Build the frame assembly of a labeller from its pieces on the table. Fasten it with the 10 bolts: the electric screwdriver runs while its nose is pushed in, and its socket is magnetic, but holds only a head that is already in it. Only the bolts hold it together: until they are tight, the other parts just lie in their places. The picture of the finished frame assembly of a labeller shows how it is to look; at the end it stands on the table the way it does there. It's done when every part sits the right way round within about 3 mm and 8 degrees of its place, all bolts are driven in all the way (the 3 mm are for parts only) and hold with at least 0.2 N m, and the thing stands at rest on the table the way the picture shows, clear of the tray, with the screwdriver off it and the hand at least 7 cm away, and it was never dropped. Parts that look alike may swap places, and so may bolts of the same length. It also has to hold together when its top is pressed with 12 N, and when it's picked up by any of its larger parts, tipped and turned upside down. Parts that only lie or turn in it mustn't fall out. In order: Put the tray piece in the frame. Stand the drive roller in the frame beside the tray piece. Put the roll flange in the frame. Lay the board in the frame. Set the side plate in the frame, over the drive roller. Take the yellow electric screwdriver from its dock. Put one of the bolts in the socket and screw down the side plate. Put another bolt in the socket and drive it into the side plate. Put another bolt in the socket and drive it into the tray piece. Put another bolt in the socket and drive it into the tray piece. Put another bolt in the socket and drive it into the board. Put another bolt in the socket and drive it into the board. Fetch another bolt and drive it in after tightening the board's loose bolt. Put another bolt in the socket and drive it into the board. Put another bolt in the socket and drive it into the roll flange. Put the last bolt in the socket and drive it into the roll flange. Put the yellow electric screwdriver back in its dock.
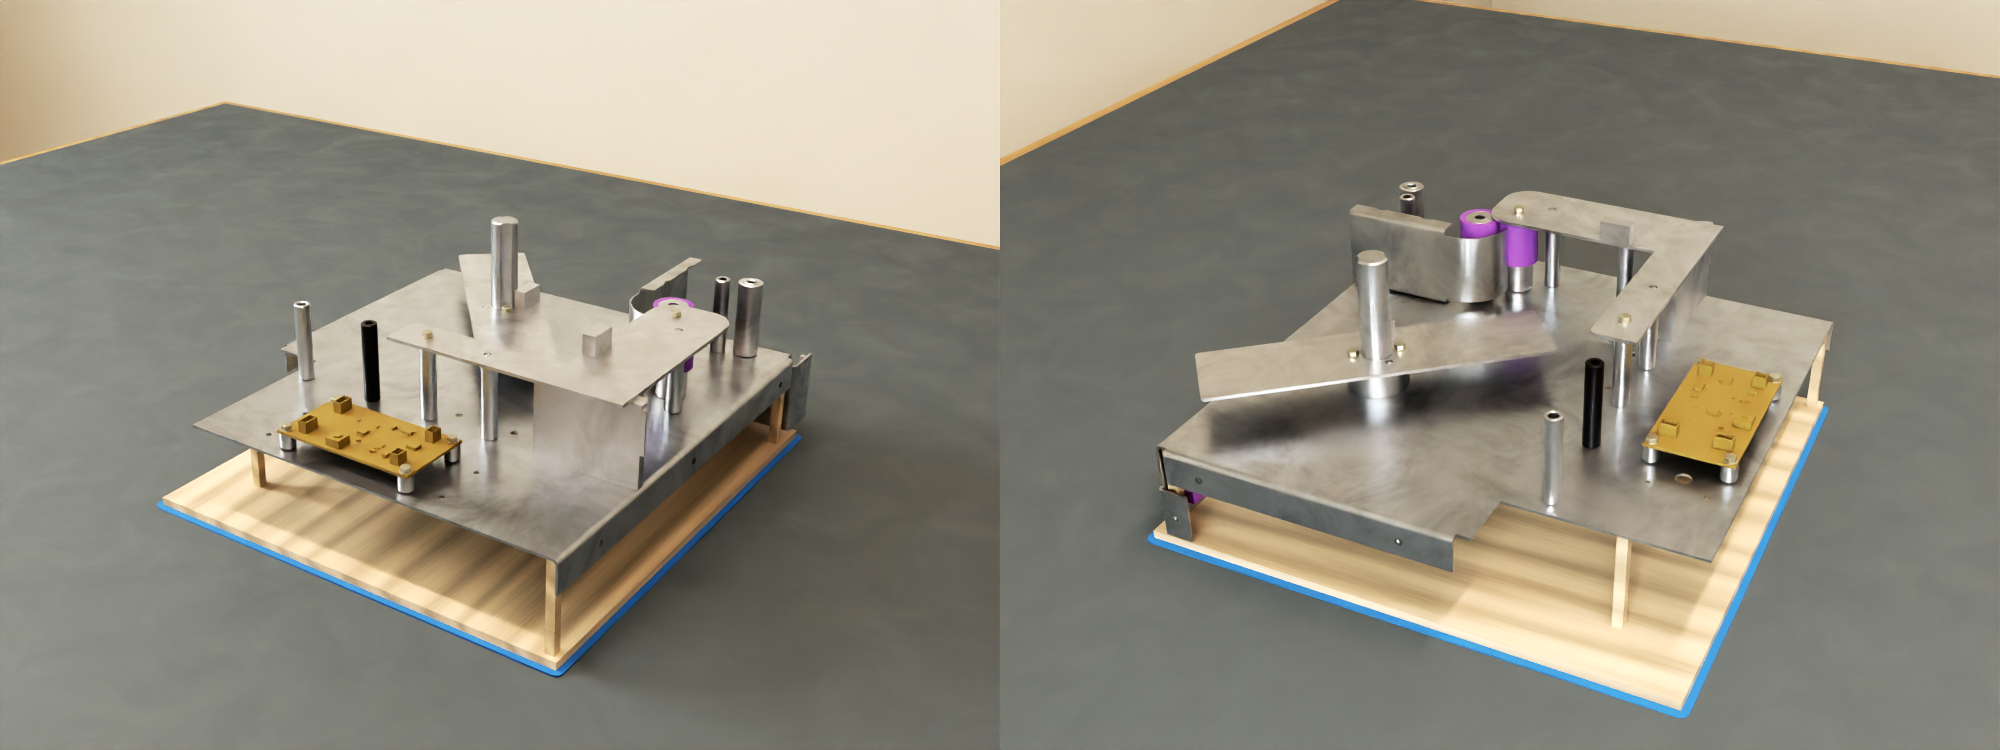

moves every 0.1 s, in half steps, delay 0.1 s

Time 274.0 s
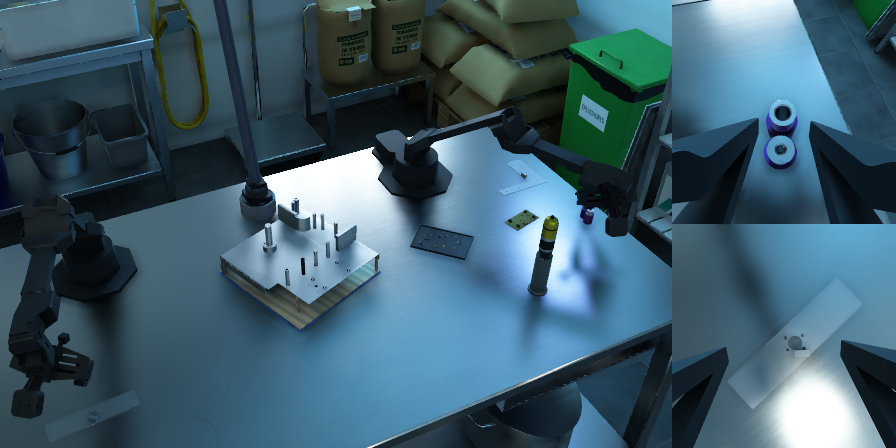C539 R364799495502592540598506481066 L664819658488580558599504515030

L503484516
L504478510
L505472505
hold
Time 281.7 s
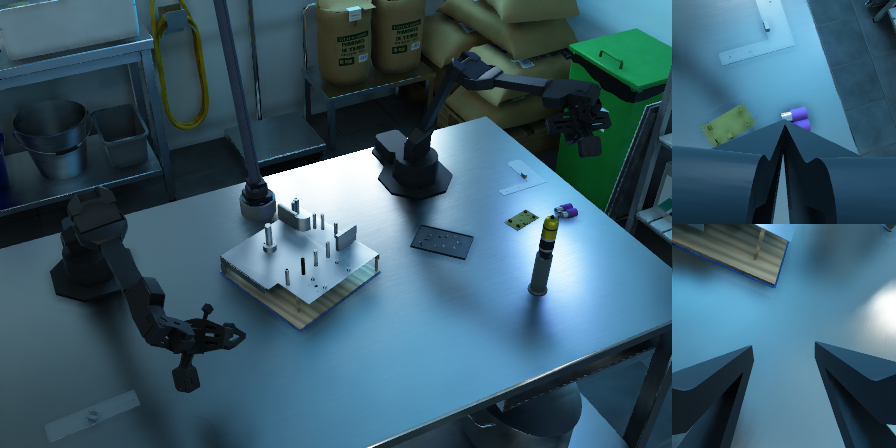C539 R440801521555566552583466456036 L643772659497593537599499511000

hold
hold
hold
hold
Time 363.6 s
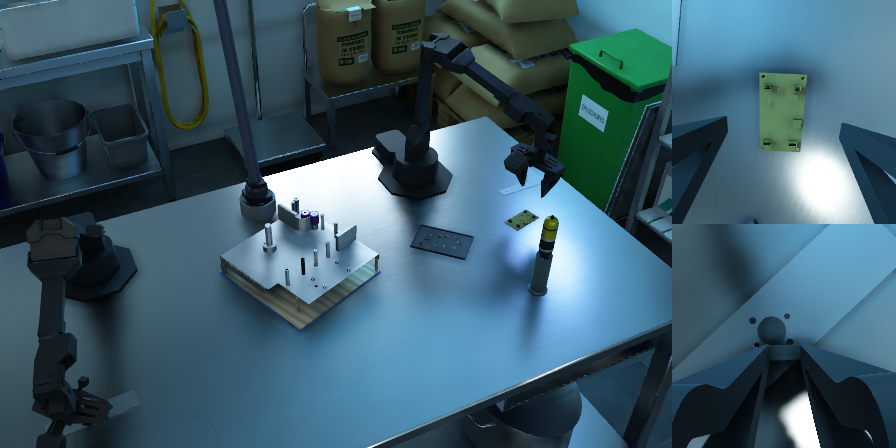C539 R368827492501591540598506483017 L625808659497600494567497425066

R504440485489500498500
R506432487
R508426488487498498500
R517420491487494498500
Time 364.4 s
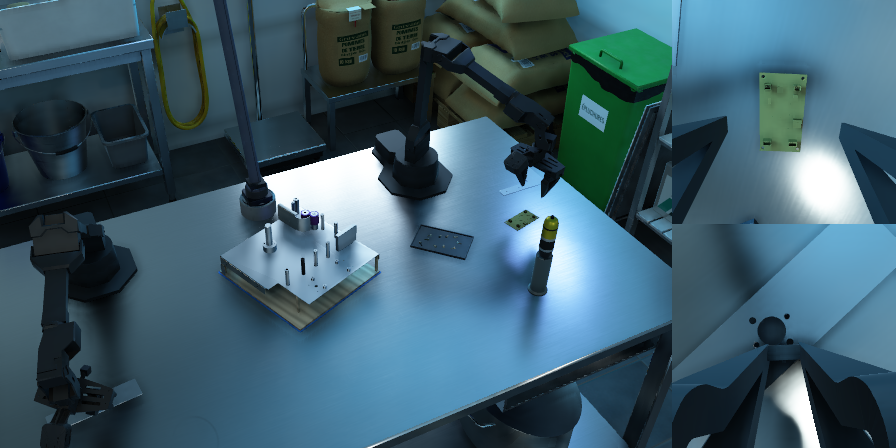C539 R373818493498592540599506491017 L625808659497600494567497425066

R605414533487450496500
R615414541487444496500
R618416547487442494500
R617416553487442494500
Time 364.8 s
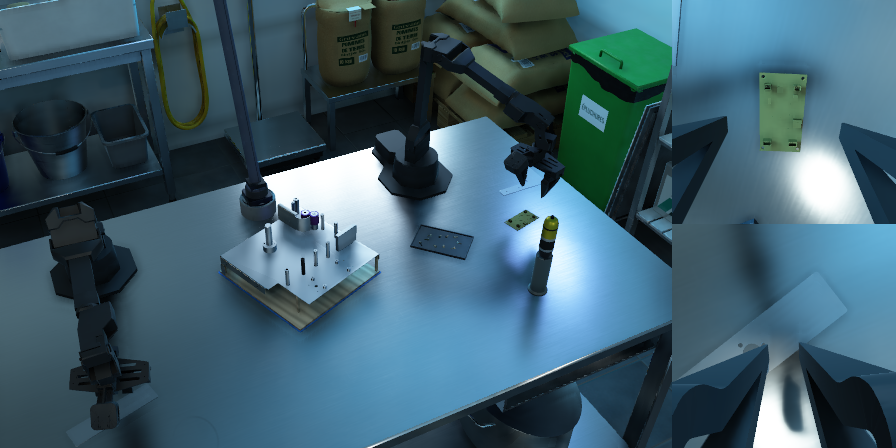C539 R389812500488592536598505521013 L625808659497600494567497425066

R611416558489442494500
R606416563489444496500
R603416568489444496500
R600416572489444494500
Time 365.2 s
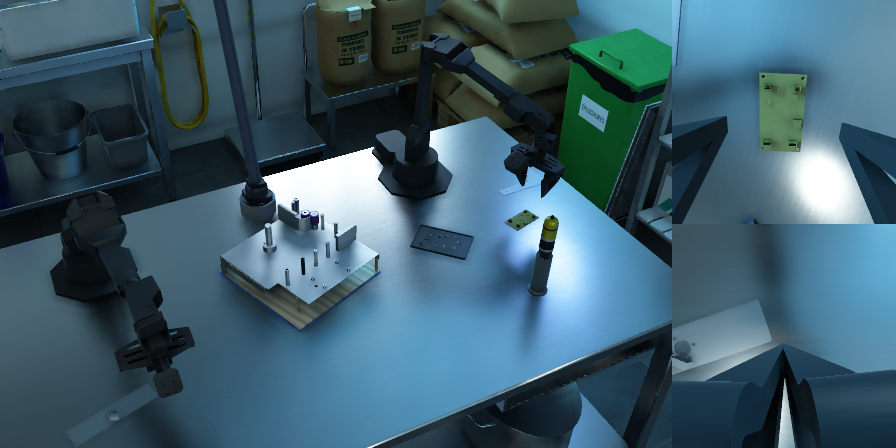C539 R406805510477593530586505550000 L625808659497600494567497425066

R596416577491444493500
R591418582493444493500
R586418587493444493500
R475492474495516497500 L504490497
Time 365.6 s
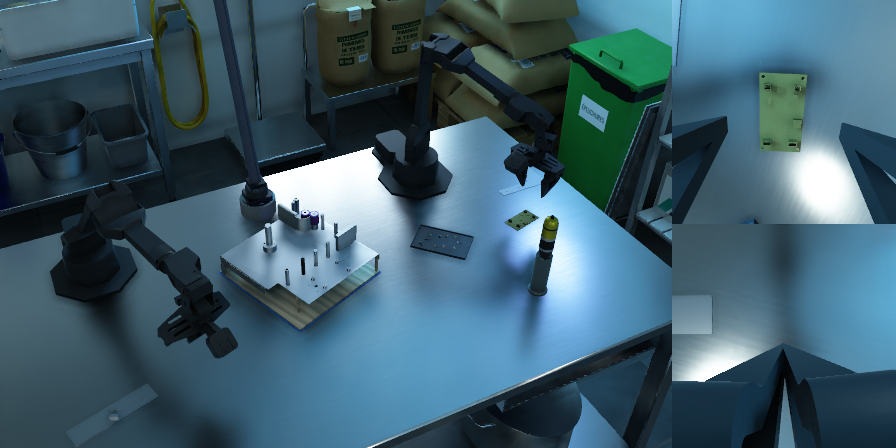C539 R421799523470593522566504575000 L625808659497600494567497425066

hold
R428510423
L504490497
R497496494
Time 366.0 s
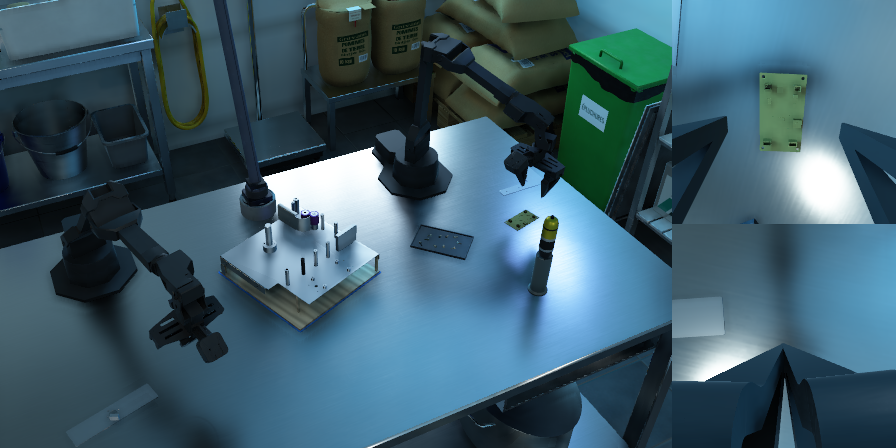C539 R412800515474593525578505563000 L625808659497600494567497425066

hold
hold
hold
hold
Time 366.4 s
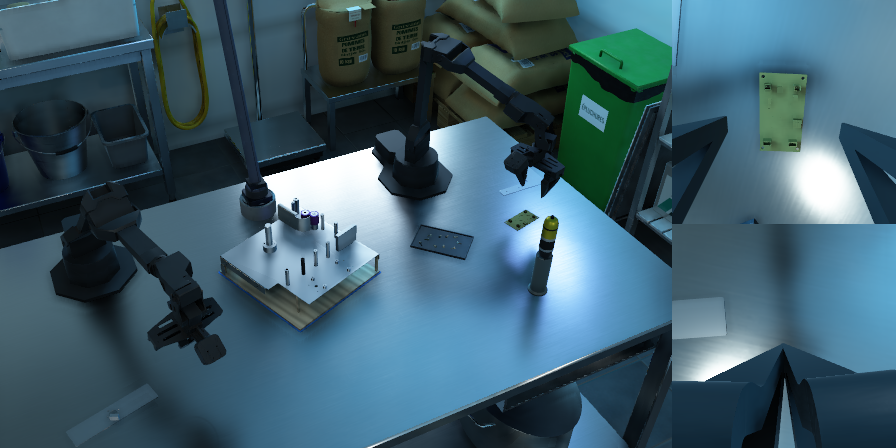C539 R414800517474593524576505564000 L625808659497600494567497425066

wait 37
L506488497
hold
L506486497
hold
hold
hold
hold
hold
hold
R502486500
R502480498495500497500
R502476498
hold
hold
hold
R502476498
hold
hold
hold
hold
hold
hold
hold
hold
hold
hold
hold
hold
R502476498
hold
hold
hold
hold
hold
hold
hold
hold
hold
hold
hold
hold
hold
hold
hold
hold
hold
hold
hold
hold
hold
hold
hold
hold
hold
hold
hold
hold
hold
hold
hold
hold
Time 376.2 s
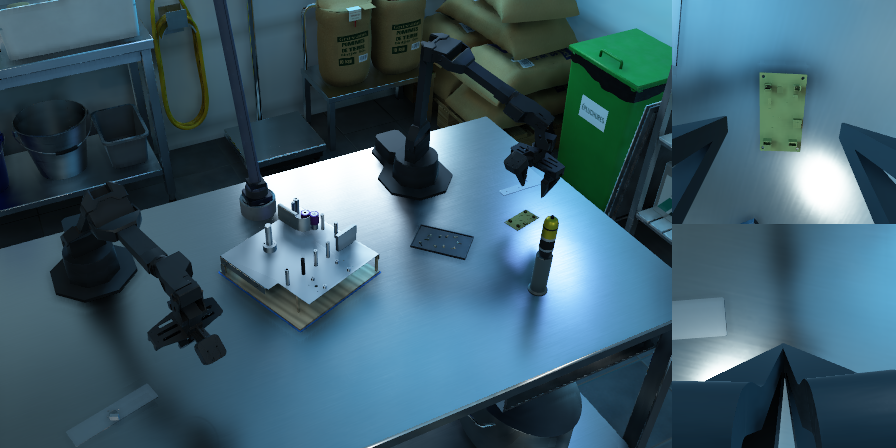C539 R414800517473593524576505564000 L625808659497600494567497425066

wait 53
R497484492495504497500
R487494482498510498500
R472506464500520498530
R454518445500530498500
R435528430500540500500
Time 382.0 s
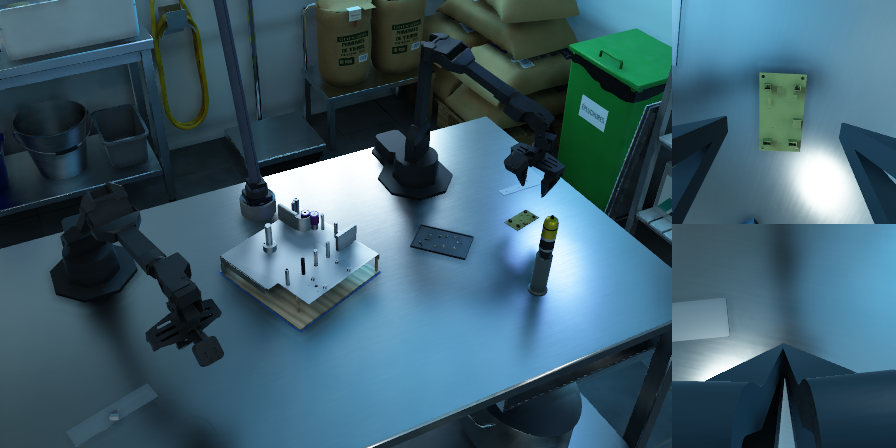C539 R412801514474593526580505560003 L625808659497600494567497425066

R421532418500548500500
R410538414500552498500
R400542414500554498500
R397540420500554498500
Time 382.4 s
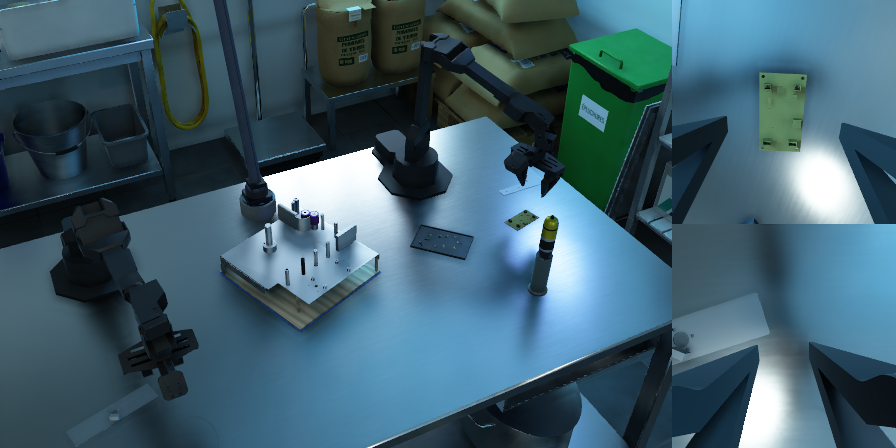C539 R400809503481592534592505538030 L625808659497600494567497425066

R402536427500550500500
R417528441500542498500
R433522455498534498500
R452512470498524498500
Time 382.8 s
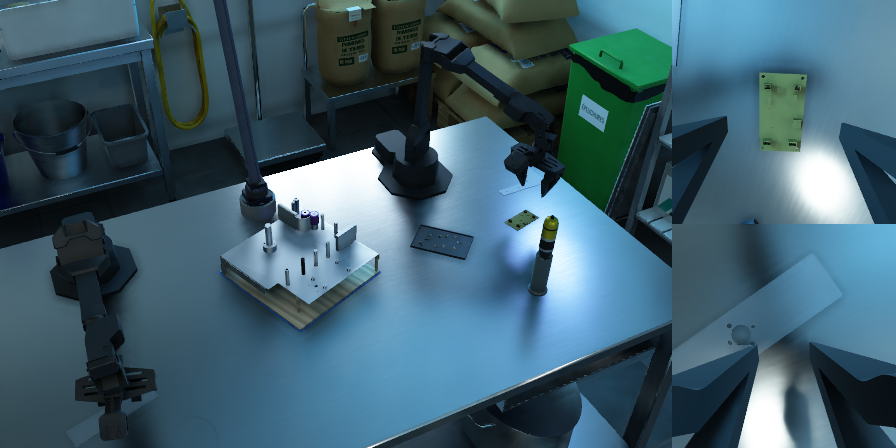C539 R384816492490591540599506512030 L625808659497600494567497425066

R472504478498516498500
R487492486496508499500
R498480490493502497500
R505474493
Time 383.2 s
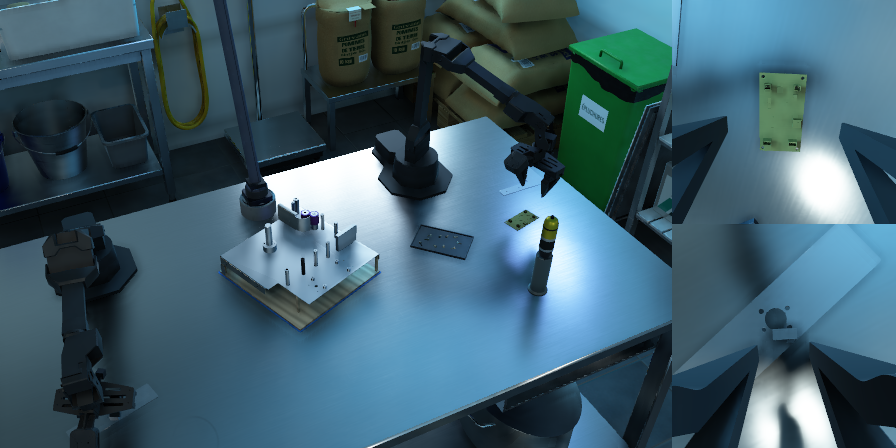C539 R379819490493591541600506503030 L625808659497600494567497425066

R505472493
hold
hold
hold
hold
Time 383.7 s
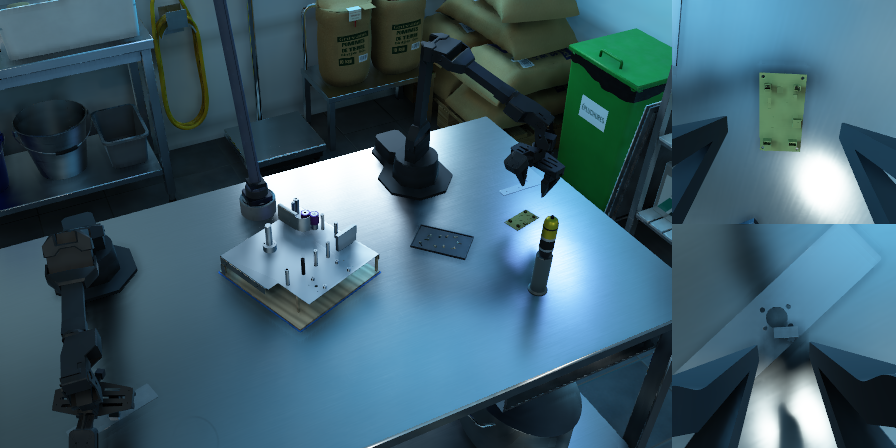C539 R379819489493591541600506503030 L625808659497600494567497425066

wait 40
R504474497491500497500
R504472497491498497503
R504480501
R506480501
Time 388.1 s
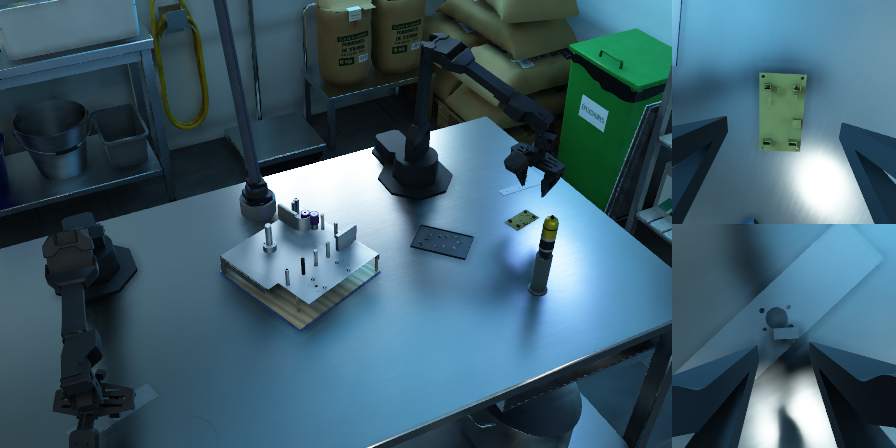C539 R379820490493591541600506503033 L625808659497600494567497425066

R506488501489498496495
R507492503
R504490501
R504486501
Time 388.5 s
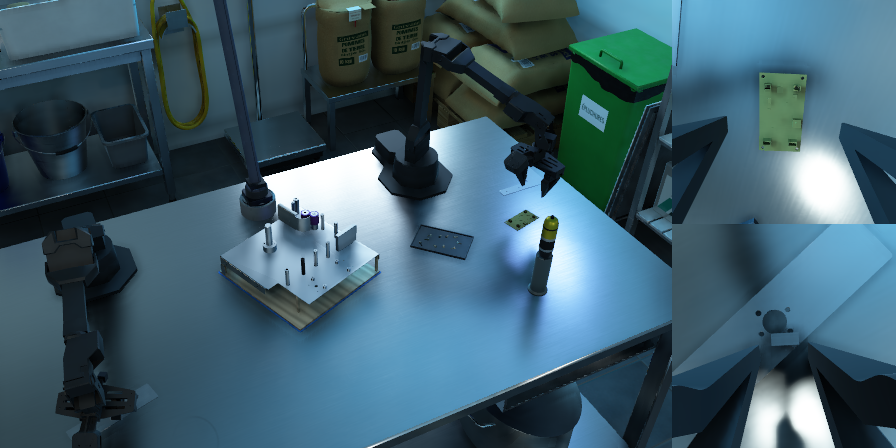C539 R379824491493591540600506503028 L625808659497600494567497425066

R506480499
R506474497
hold
R507466493
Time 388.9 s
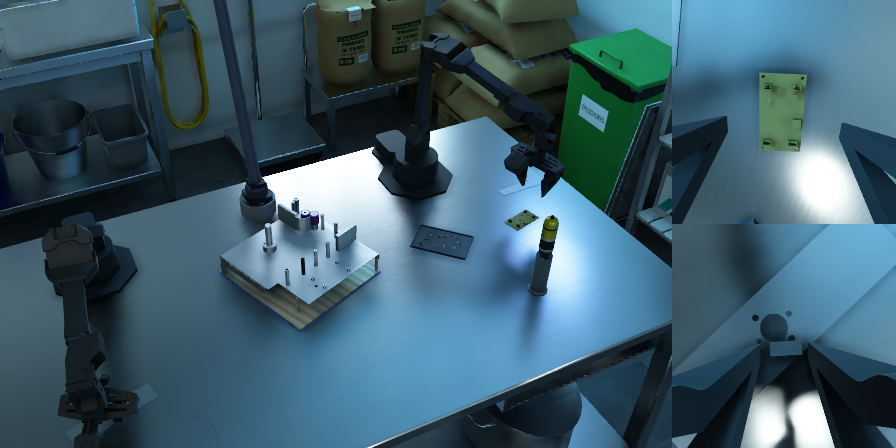C539 R379827492493591540600506503028 L625808659497600494567497425066

R505470493493498497500
R505476493493500497472
hold
R505478493
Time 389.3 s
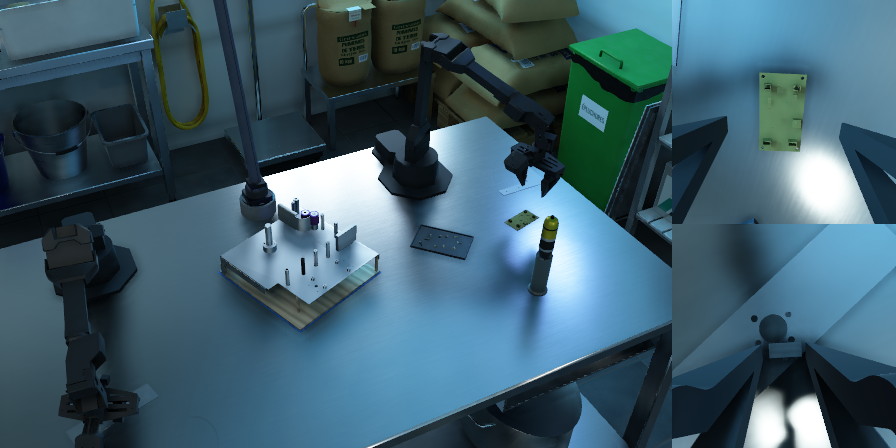C539 R379827492493591540600506503018 L625808659497600494567497425066

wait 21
R505472491
R504454489491500497500
R504438487487500496500
R506428487
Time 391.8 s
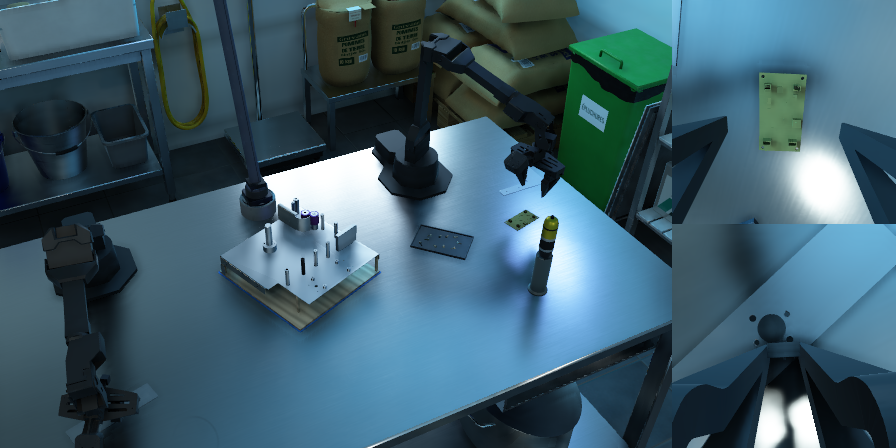C539 R379827493493591540600506503017 L625808659497600494567497425066

R508418485
R511410482485498494500
R519404479481496493500
R530394473474492492500
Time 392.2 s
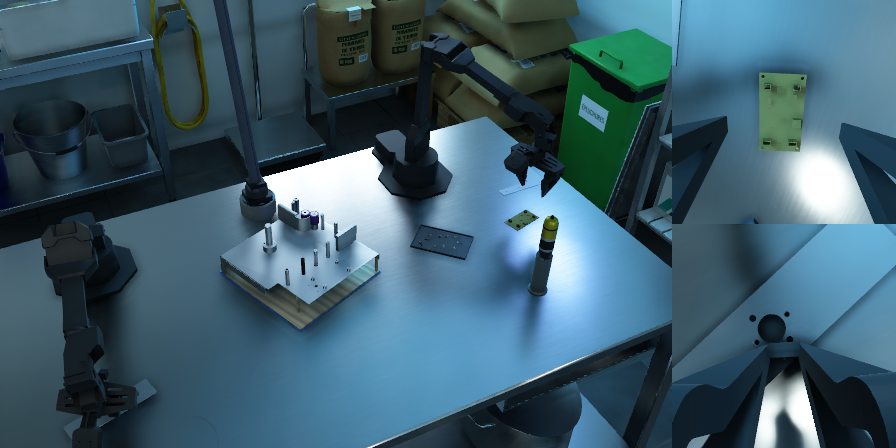C539 R379821491494592538600505504017 L625808659497600494567497426066

R544386470468488489500
R562382473463480488500
R578382483463474488500
R595390496466466490500
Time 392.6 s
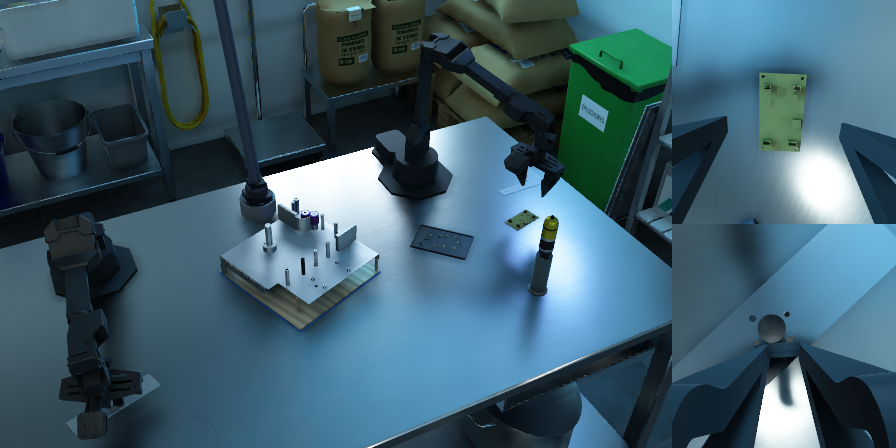C539 R386810488495596526599502511017 L625808659497600494567497425066

R608400514470458491500
R617410535476452492500
R622420552481448493500
R621424565483448495500
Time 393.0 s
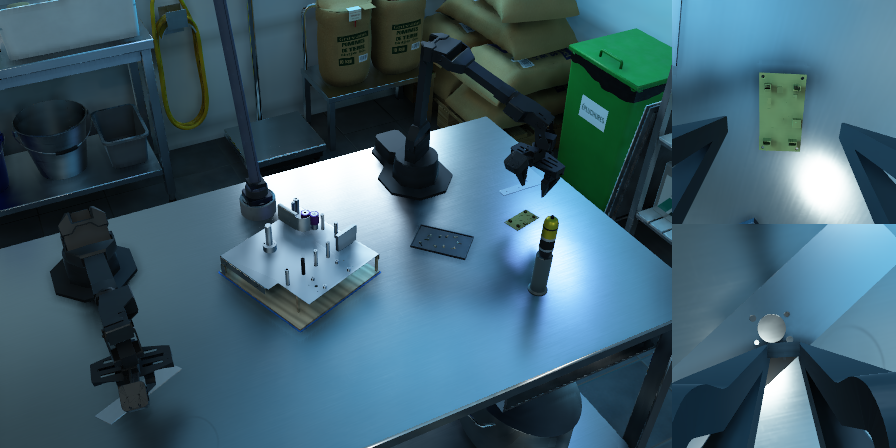C539 R403803492492598516594502535017 L625808659497600494567497425066

R616428574485448496500
R611430581485448496500
R605430584487448496500
R604428588487448496500
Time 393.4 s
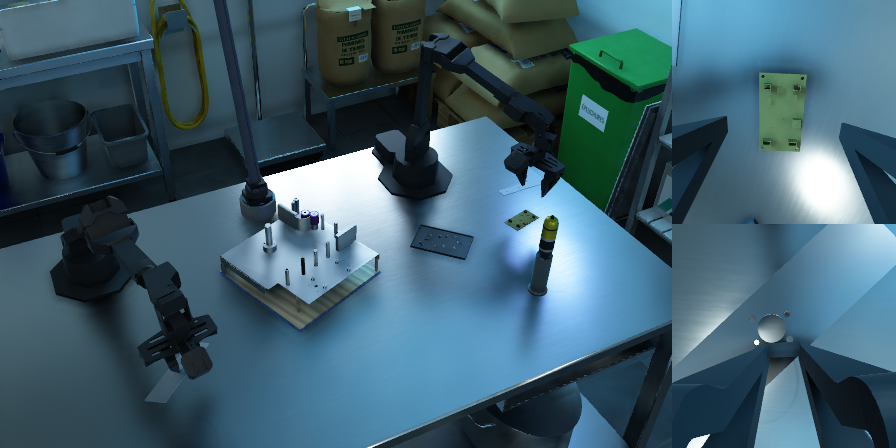C539 R422799504488599510579504561017 L625808659497600494567497426066

R599430591487448496500
R595426595485448494500
R590428600487448494500
R585430607489450494500
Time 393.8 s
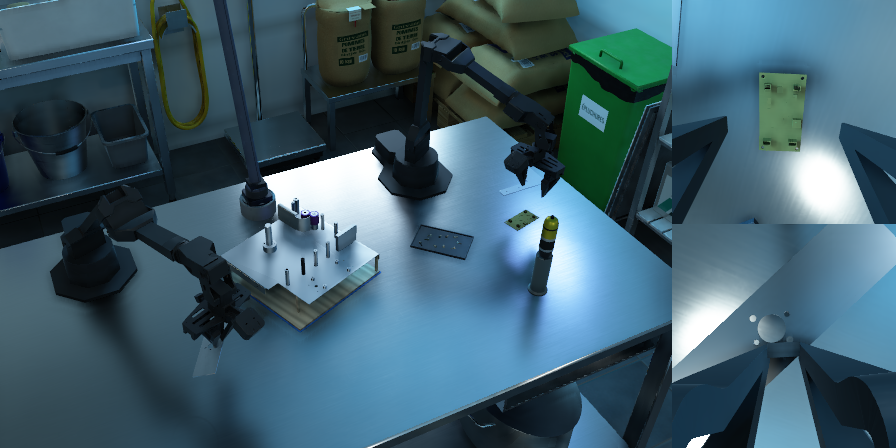C539 R437795519485599503558506581017 L625808659497600494567497426066

R580430610489450494500
R576428611488450492500
R572426614488448492500
R566426615488450492500
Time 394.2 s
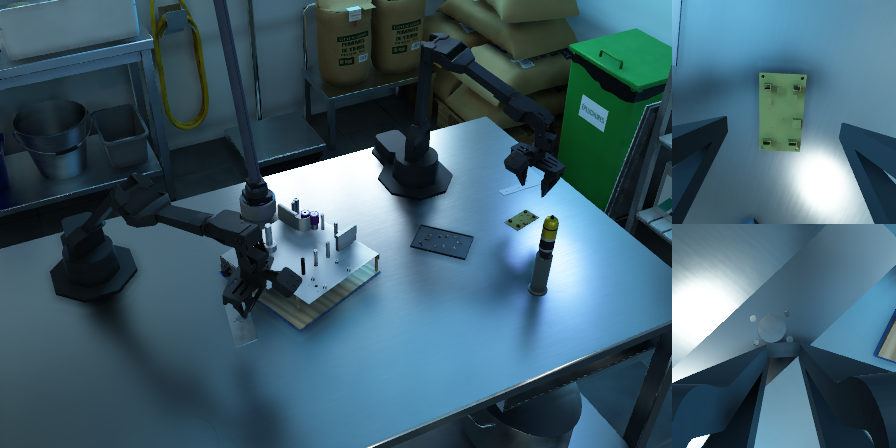C539 R450792536484599497533509594017 L625808659497600494567497426066

R561426618488450492500
R555428620488450492500
R549428623490450491500
R544426626490450490500
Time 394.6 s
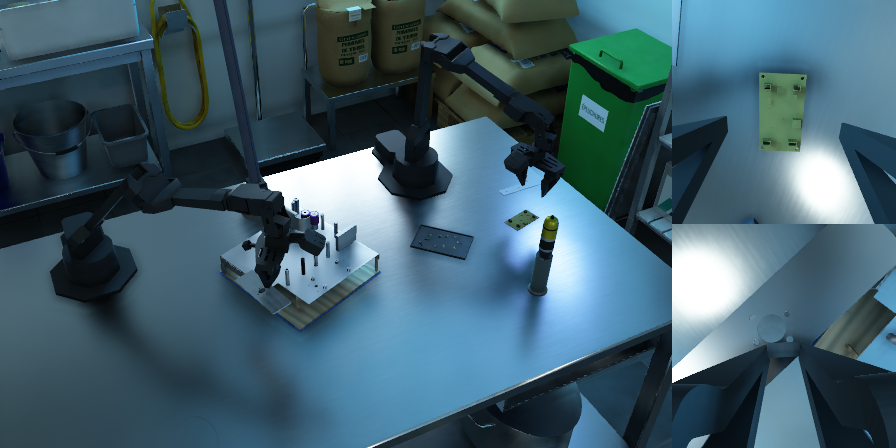C539 R459788555485598489505511599017 L625808659497600494567497426066

R538424627490450490500
R532424628490450490500
R526430629490450491500
R522426630492450491500
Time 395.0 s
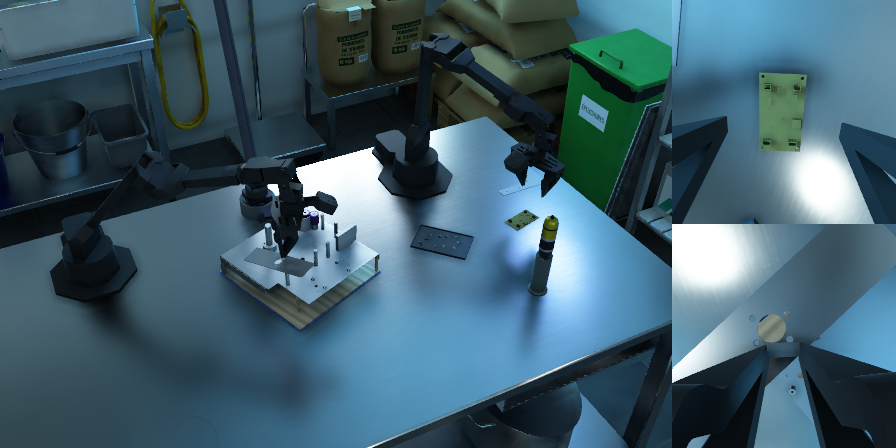C539 R465784575489598483476514596017 L625808659497600494567497426066

R516428631492450491500
R508432631493452493500
R497444626493454497500
R481456615495458505500
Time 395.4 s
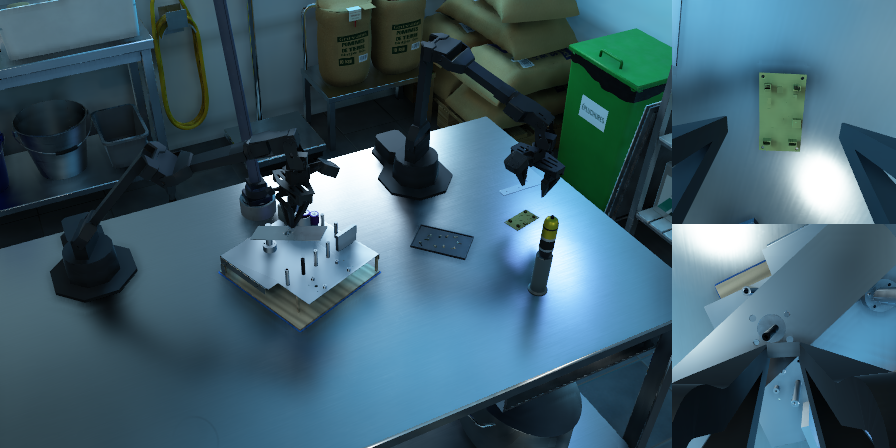C539 R468780596493597477451516586017 L625808659497600494567497425066

R463474595494462513500
R447490572493470521500
R435500548494478525500
R429506526495486529500
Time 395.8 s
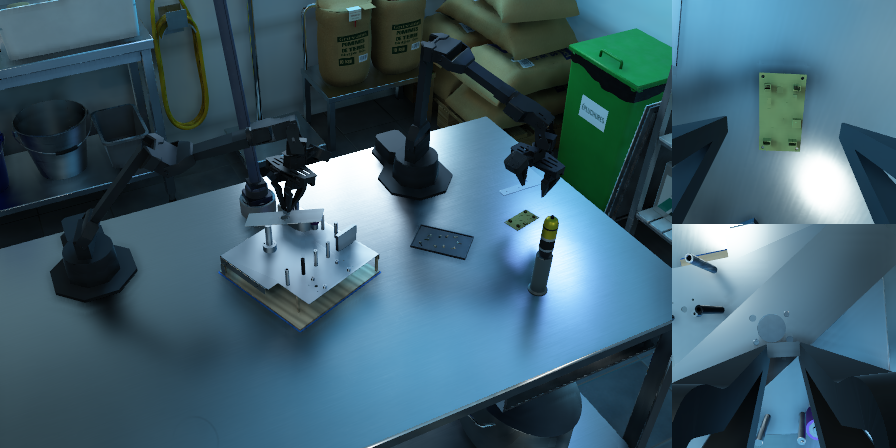C539 R462783610485595472433511574017 L625808659497600494567497426066

R433506511494490525500
R448496503497494517500
R465486500497498507500
R486480500
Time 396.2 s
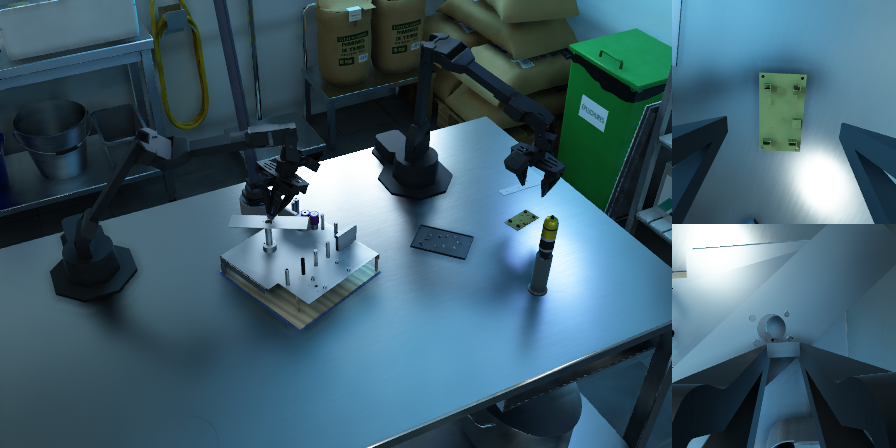C539 R453789612471591469429501571017 L625808659497600494567497426066

R500476500501500494500
hold
hold
hold
hold
hold
hold
hold
hold
R502476500
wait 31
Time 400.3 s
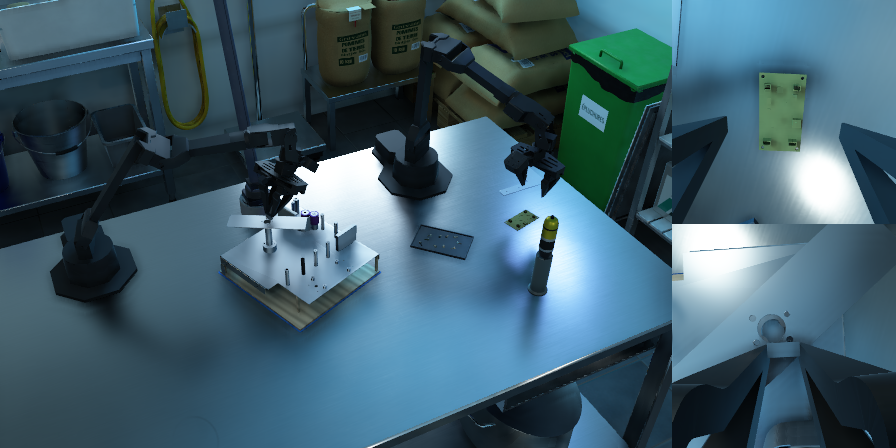C539 R453789612471590469429501571017 L625808659497600494567497426066

hold
R502478500
R502482502
R500486502
R500488502
R500486502501498492500
R500480502
hold
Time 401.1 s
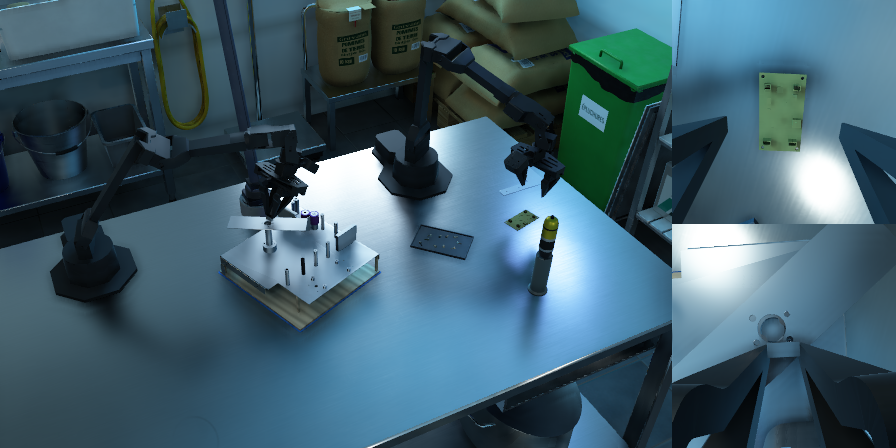C539 R453791612471591469429501570017 L625808659497600494567497426066

R498472502
R498474502
hold
R500474502
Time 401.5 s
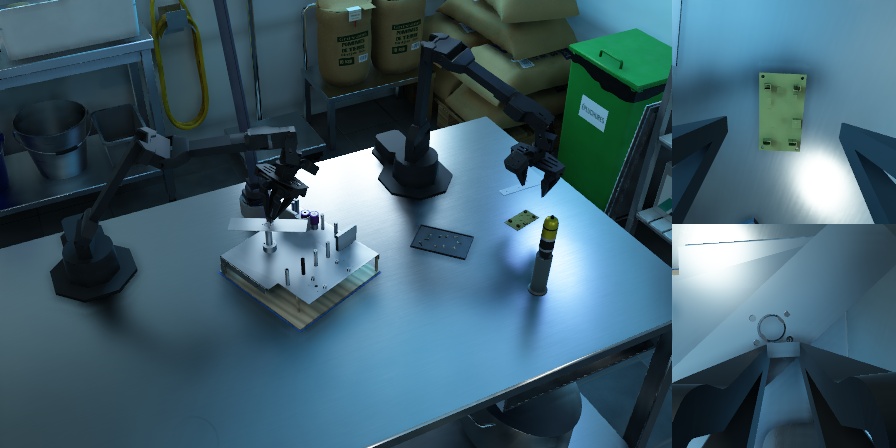C539 R453792612471590469429501570017 L625808659497600494567497426066

hold
hold
R500476500501500494500
R502480500
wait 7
R502484500
R502490500
R502498500
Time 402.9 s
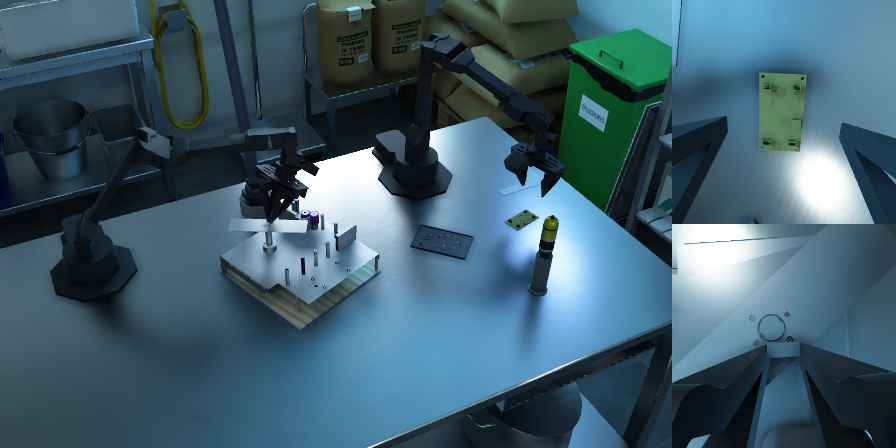C539 R453792612471590469429501570017 L625808659497600494567497426066

R502506498
R502510498
R502514500
R502518500501500496500
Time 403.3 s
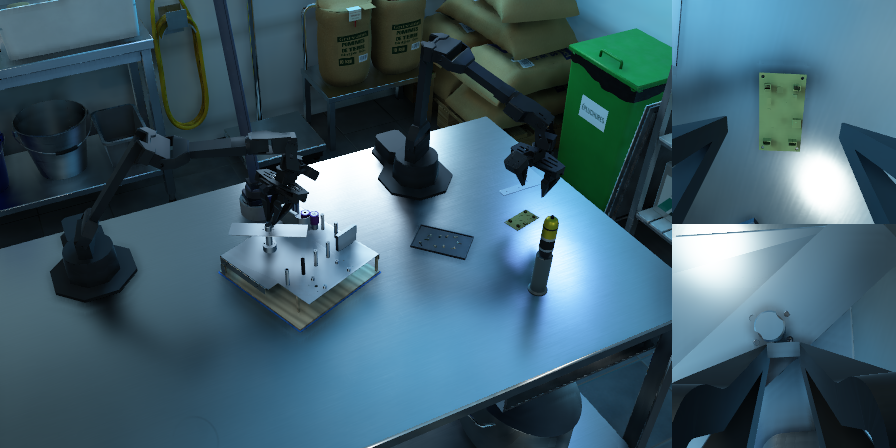C539 R453797612471590469429501570017 L625808659497600494567497426066

R502524500500500498500
R502524500
R502526500
R502524500
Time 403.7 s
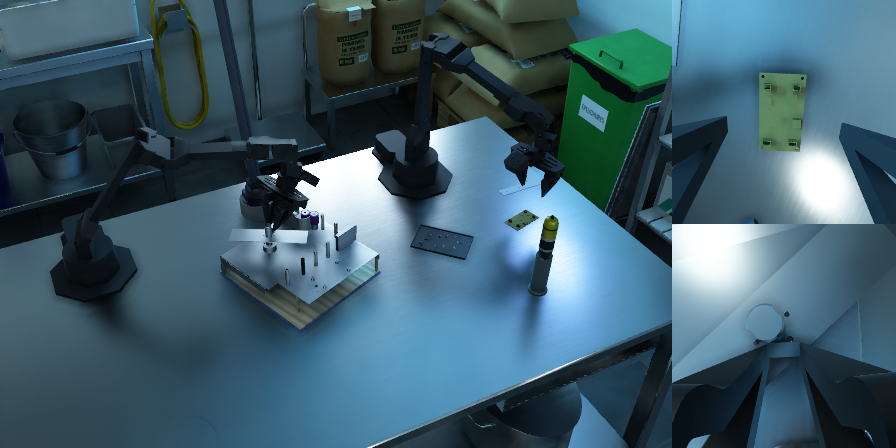C539 R453801612471590468429501570017 L625808659497600494567497426066

R502522500
R502518500
R502512500
R502506500
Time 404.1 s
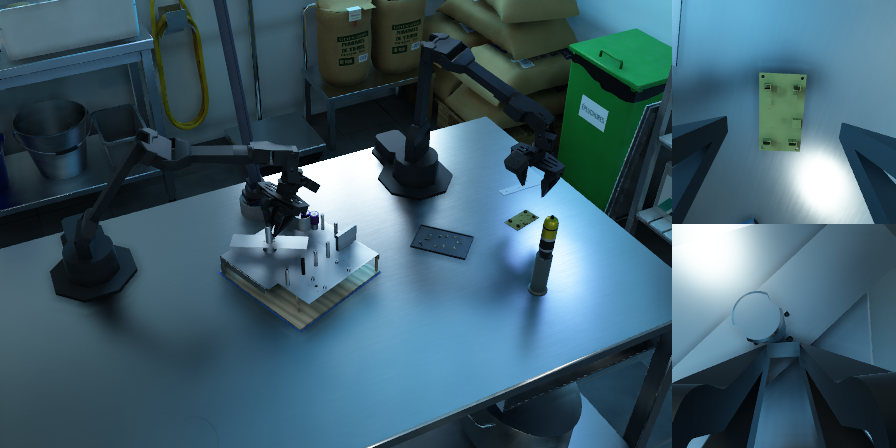C539 R453805612471590468428501570017 L625808659497600494567497426066

R502504500
R502502500
R502502500502500500500
hold
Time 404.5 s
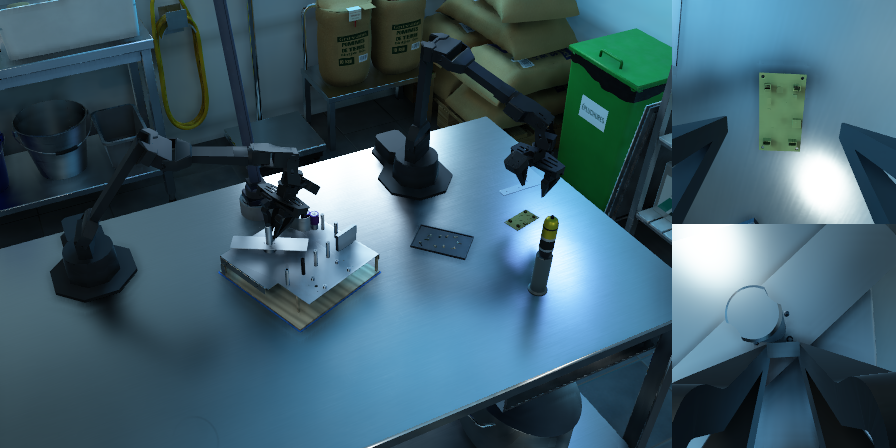C539 R453806612471590469428501570017 L625808659497600494567497426066

hold
R504494499502500498500
R504486499501500496500
R506484499
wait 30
R504482499501500494515
R506480499501500494506
R506478499
hold
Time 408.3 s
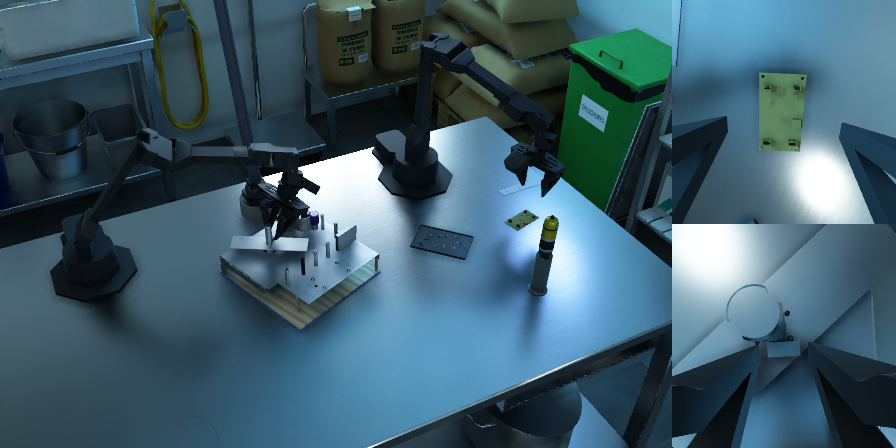C539 R454806612471590469428501570023 L625808659497600494567497426066

R506476501
hold
R509476505499500496500
R511466506
R513456506499500494540
